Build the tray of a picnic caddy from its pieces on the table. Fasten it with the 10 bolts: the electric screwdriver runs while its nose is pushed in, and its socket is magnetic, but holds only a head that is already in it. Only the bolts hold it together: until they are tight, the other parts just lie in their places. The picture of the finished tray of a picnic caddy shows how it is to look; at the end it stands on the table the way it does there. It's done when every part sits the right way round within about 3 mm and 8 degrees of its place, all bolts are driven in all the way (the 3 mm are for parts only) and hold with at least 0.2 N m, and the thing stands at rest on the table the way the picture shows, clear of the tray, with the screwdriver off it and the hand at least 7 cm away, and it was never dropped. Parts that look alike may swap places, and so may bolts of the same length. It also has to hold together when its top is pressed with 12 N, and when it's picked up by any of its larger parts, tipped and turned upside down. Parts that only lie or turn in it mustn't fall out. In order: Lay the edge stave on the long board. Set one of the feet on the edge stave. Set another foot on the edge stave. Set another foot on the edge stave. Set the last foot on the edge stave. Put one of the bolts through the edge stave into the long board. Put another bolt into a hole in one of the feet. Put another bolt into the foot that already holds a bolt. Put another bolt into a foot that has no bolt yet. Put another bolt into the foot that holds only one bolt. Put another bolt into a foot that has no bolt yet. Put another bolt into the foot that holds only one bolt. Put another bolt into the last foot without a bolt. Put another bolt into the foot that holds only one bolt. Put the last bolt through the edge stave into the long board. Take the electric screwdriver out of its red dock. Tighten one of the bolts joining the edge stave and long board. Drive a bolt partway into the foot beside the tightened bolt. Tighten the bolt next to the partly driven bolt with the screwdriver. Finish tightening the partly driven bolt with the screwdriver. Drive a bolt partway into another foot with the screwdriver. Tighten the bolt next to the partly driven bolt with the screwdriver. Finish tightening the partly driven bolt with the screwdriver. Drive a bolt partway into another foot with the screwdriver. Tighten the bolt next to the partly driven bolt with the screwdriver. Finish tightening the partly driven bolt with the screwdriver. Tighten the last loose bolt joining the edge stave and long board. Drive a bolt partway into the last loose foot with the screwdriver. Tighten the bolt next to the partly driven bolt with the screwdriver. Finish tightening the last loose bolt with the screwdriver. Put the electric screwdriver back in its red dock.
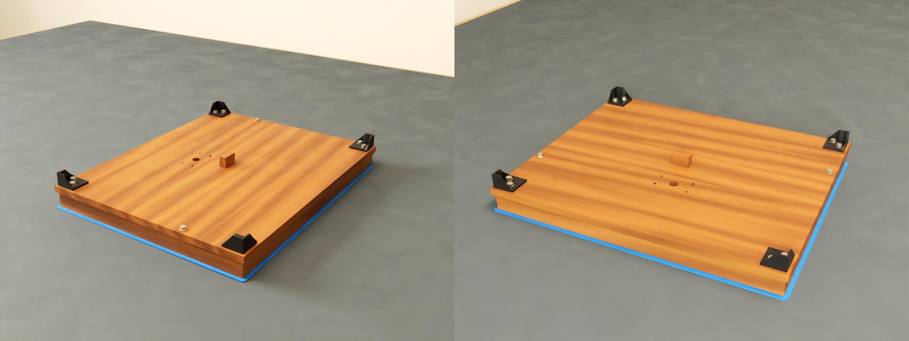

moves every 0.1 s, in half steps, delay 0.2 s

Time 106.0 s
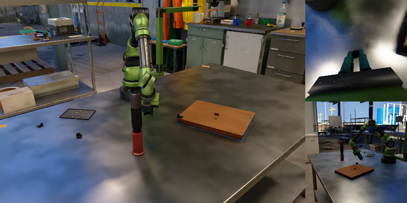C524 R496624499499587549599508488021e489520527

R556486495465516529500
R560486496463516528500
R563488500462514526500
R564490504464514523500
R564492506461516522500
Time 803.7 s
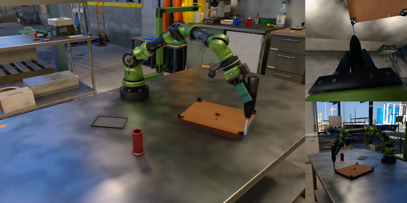C524 R588589452549582471551500586037e532540542

R498496500
hold
R498498500
hold
hold
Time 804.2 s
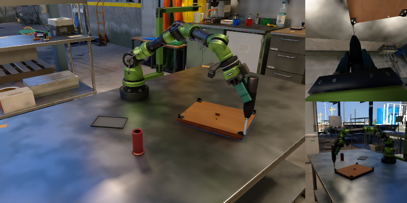C524 R588589452549582471551500586037e532540542

hold
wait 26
R498496502
hold
hold
hold
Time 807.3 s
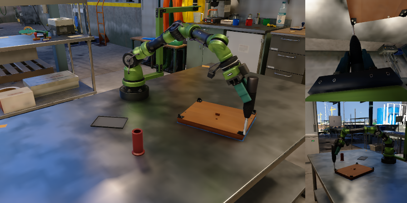C524 R587589453549582471551500586037e532539542

hold
hold
hold
hold
R500498500
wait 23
R502498498
R504498497
R506498497
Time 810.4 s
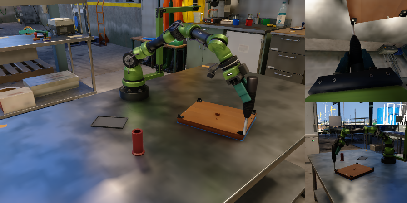C524 R587589453549582471551500586037e532539542

R507492496
R504482497
R500476500
R500476500
R500484508
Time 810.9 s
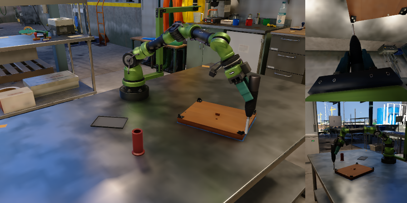C524 R589586452549582471551500586037e532540541

R495492525
R492494542
R489494547
R491496538
R496498519
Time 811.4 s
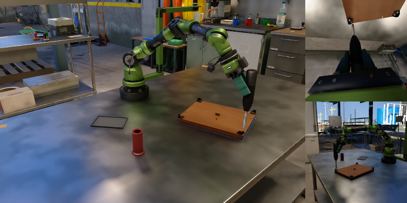C524 R588584458549582471552500586037e532536546

R499498504
hold
hold
hold
hold
hold
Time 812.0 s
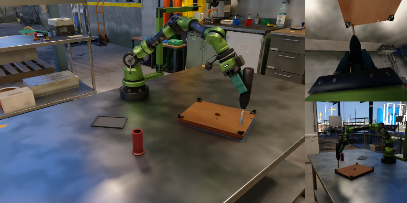C524 R587584462549582471551500586037e532533552

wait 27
R498498500
R482500503487500488500
R459504508475500476500
R455510509475500478500e483466546
R467512509483500487500
R483510507491500494500
R491506504495500497500
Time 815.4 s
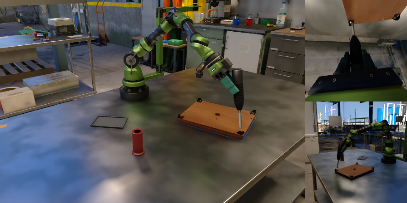C524 R580586464560569459552505585037e529527559

R496504501
R500502500498500498500
hold
R500498500
hold
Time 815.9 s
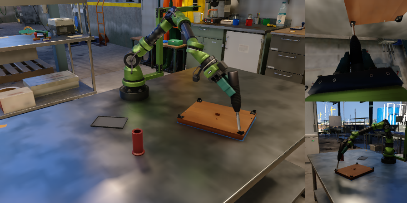C524 R578588464562566457552507585037e529525561

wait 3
R500500500
R498502498
hold
R498502498
R500502500
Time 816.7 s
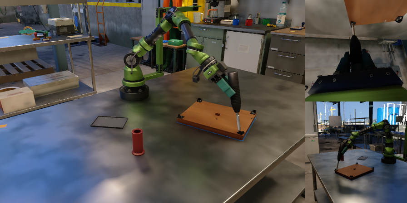C524 R577588464561566457552507585037e529526561

R500502500
hold
R500500500
R498500502
hold
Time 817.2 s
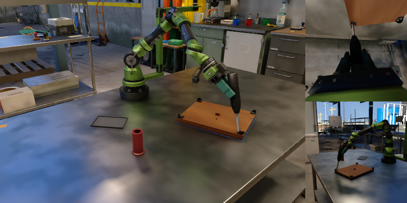C524 R577589464561566457552507585037e529526561

hold
R498498500
R498500500
R500502500
R502502498
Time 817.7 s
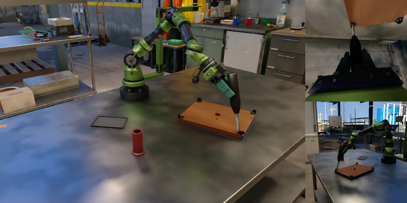C524 R577589464562566457552507585037e529526561

R502504498
R500506500
hold
R500502502
R500496500
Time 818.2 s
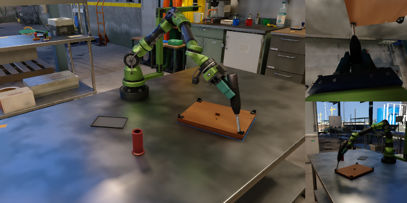C524 R577590464562565456552508585037e529526561

R500496500
R500496500
hold
hold
hold
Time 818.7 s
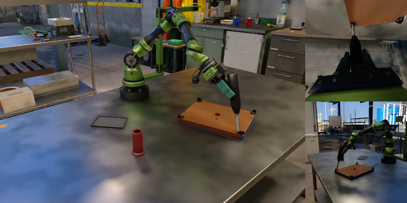C524 R577589464562566457552507585037e529526561

hold
R502496498500500500500
R508494490507500505500
R517492480512500510500
R520492476515500513500
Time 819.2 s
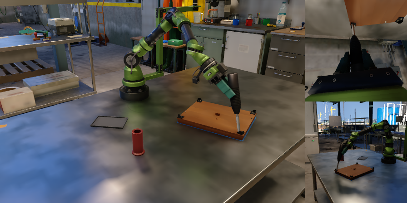C524 R578589463560568458552506585037e529527559

R522494475515500513500
R520496476515500513500
R518498476514500511500
R509506486509502506500
R503514495
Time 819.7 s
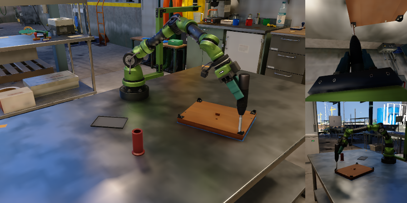C524 R584588456550581470551500586037e531535547

R500512500
hold
R500508500
hold
hold
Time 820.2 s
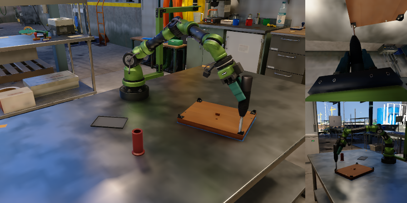C524 R584589456549582471552499585037e531535546

hold
R500510500
hold
hold
hold
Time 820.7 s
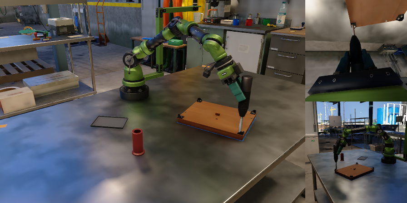C524 R584589456549582471552499585037e532535546

hold
R502510500
hold
hold
R500508500
